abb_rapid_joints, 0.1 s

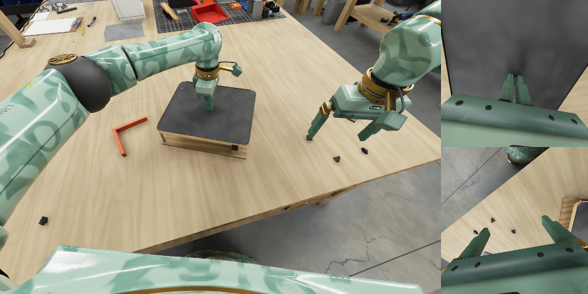R joints 107 57 -92 118 -122 111 -156, 448 -253 952, 0 0 -100, 0 100 0, 110. L joints 92 11 -88 57 116 -104 -18, 615 85 855, -2 0 -100, -99 11 2, 7. Torso joints 258. Base. Camera 170 6 1279, 54 5 -84, 9 -100 0
T_ROB_R: MoveAbsJ [106.5,57.4,-91.8,118.0,-122.3,111.2,-155.5], vmax, fine, tool0;
T_ROB_R: g_MoveTo 110.0;
T_ROB_L: MoveAbsJ [92.5,10.7,-88.2,56.7,116.1,-104.0,-17.8], vmax, fine, tool0;
T_ROB_L: g_MoveTo 7.5;
Set_torso [258.0];
Set_base [0.0,0.0,0.0];

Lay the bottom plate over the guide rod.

T_ROB_R: MoveAbsJ [106.5,57.4,-91.8,118.1,-122.3,111.3,-155.5], vmax, fine, tool0;
T_ROB_L: MoveAbsJ [92.5,10.9,-88.3,56.8,116.3,-104.4,-17.5], vmax, fine, tool0;
T_ROB_L: g_MoveTo 0.0;
